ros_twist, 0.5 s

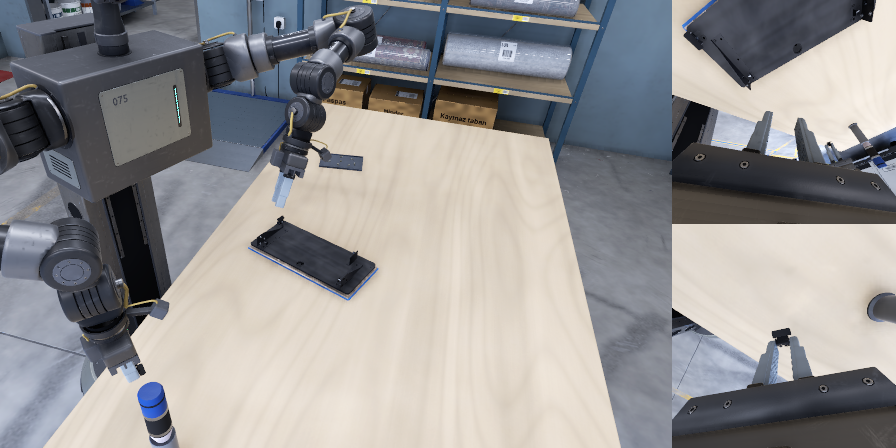R 449 -349 838, 0 11 -99, 93 -36 -4, 18. L 401 123 940, -1 -46 -89, 75 -59 29, 32. Base. Camera 1024 -612 1575, -43 69 -59, 82 56 6

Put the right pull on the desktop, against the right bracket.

right_twist: {linear: {x: -0.037, y: 0.220, z: 0.034}, angular: {x: 1.02, y: -0.12, z: 0.28}}
right_gripper: {position: 0.000}
left_twist: {linear: {x: -0.001, y: -0.193, z: 0.007}, angular: {x: -0.59, y: 0.66, z: 0.87}}
left_gripper: {position: 0.036}
cmd_vel: {linear: {x: 0.000, y: 0.000}, angular: {z: 0.000}}
